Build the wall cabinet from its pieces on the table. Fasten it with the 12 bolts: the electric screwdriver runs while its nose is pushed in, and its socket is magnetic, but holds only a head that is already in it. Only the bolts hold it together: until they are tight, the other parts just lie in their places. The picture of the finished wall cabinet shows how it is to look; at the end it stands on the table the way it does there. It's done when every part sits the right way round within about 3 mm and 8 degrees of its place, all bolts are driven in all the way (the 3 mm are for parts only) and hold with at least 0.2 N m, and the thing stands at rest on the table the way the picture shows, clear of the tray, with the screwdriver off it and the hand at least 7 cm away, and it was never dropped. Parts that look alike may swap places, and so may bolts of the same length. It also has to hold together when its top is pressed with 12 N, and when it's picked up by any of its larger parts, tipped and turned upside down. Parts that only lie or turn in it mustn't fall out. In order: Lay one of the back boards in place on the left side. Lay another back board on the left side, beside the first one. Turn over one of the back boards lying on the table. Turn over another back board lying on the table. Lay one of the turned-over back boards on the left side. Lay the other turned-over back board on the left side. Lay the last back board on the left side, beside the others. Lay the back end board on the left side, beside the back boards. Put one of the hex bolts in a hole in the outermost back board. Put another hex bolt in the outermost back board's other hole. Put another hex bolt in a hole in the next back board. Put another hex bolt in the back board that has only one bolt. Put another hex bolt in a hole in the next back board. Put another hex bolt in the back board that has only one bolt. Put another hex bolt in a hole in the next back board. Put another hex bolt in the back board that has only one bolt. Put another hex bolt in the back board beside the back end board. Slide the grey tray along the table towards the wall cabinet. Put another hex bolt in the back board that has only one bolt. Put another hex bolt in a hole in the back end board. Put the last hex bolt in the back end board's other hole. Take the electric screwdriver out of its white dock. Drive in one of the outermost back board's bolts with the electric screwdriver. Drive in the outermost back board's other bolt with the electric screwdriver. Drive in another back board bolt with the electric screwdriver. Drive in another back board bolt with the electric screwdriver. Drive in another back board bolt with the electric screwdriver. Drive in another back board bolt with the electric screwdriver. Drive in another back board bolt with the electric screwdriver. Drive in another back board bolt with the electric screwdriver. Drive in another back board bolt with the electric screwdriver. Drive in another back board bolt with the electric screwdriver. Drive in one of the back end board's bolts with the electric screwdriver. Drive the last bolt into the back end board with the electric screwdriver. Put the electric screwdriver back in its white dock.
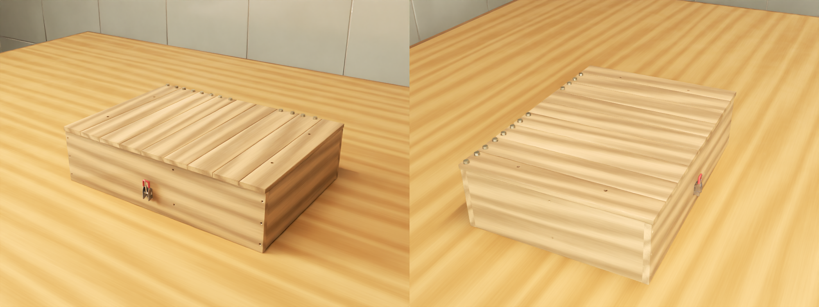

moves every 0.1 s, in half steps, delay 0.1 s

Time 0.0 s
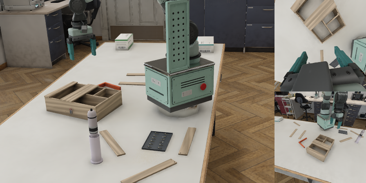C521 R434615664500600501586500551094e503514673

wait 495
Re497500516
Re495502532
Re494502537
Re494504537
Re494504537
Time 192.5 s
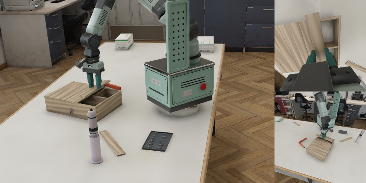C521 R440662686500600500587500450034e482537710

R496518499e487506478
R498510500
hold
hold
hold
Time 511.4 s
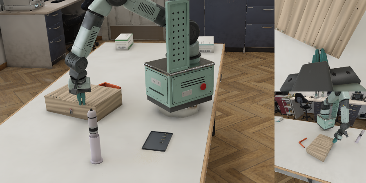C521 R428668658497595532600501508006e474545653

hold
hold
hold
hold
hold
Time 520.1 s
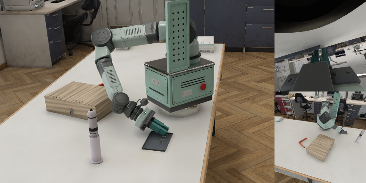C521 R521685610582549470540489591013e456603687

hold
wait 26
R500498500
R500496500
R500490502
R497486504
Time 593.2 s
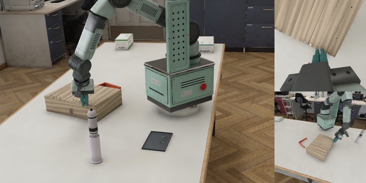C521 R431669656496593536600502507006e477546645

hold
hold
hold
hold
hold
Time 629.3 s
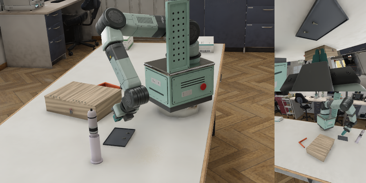C521 R468671621465568564411499454006e468573637

R478488525479566494500
R480488525478566498500
R480490523480566501500e478490584
R478492523479566503500
R478494523479566507500
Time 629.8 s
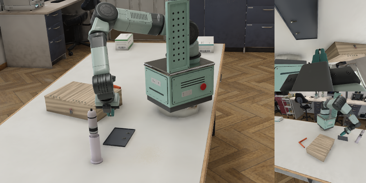C521 R462668627504580559400498508006e461571658

R477492527480568509500
R480490525482564511500e498480585
R480492523484562512500
R480492523484562514500
R480490523485564516500
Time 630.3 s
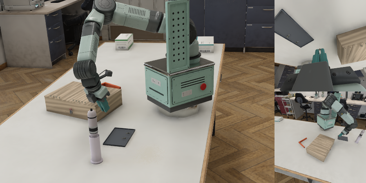C521 R457666633526590534423498564006e460566680

R482490523489566518500
R480490523491564519500e523462555
R480490523492564521500
R480490521496568522500
R483492519498566522500e528454515
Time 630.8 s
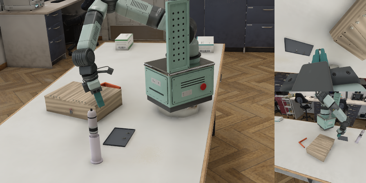C521 R452664639523597507473499596006e465556695

R483492519500566522500
R483492517503566521500
R481492517507566519500
R479490519509568520500
R477490518511568520500e521462447
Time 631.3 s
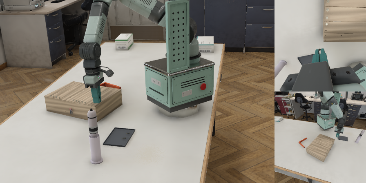C521 R446662645503600500539499592006e472543693

R475492518515568519500
R475492518518566515500
R474492520518566513500
R476492520518566511500
R477494518519562509500e494510463
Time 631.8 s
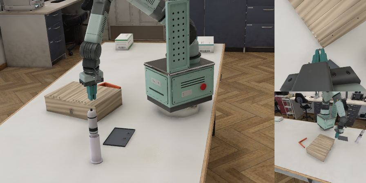C521 R440659650491598516585499552006e476536678

R479498515517554507500
R484504514513542504500
R490508509510528502500
R495510503506516501500
R498510500
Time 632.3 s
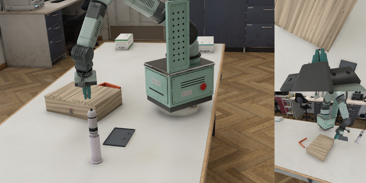C521 R435659654497595532599500510006e474540670

hold
hold
hold
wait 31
R500502500
R500506502
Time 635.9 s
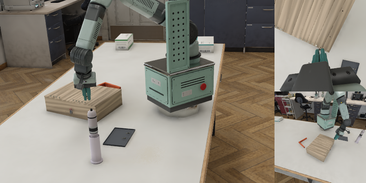C521 R435661654497594533600500507006e473541669

R500512502
R500518500500500502500
R500522500
R500518502500500502500
R500514502
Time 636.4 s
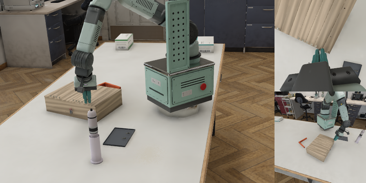C521 R435665654497594533600501507006e472543668

hold
R500504500
hold
R500500500
hold
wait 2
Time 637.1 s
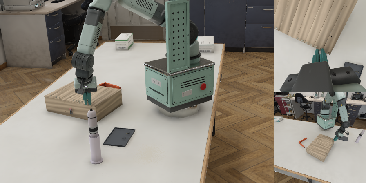C521 R435666654496594533600502507006e471544668

hold
R502502500498500500500
R502502500496500497500
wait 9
R500502502
R500502502498500500500
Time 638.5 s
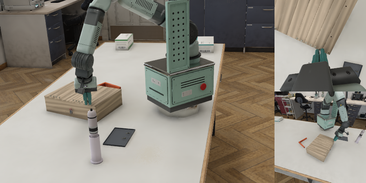C521 R435666654497595531600501507006e471544669

R500504500
R500504500
R500506498
R500506498
R500500500500500500500
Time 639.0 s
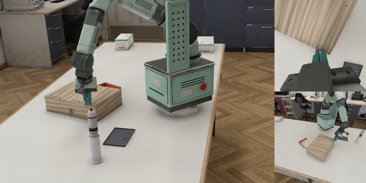C521 R435667654497595531600501507006e471544669

hold
R500500500
hold
hold
hold
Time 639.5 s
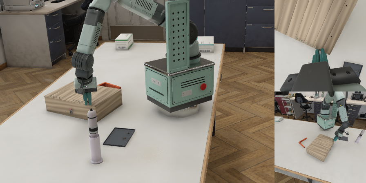C521 R435667654497595531600500507006e471544669

hold
hold
hold
hold
R500496498
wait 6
R500498500
hold
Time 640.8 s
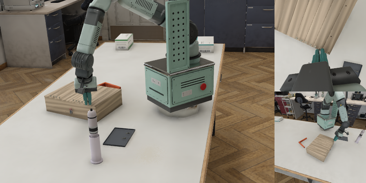C521 R435666654497595531600500507006e471544669

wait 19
R500502502
R500504502502500502500
R500506500
hold
R500504500
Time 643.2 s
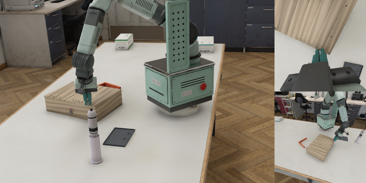C521 R435667654496595531600501507006e471544668

R500504500
R500504500
hold
R500502500
hold
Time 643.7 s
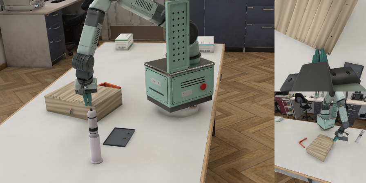C521 R435668654496595531600501507006e471545668

hold
hold
hold
hold
hold
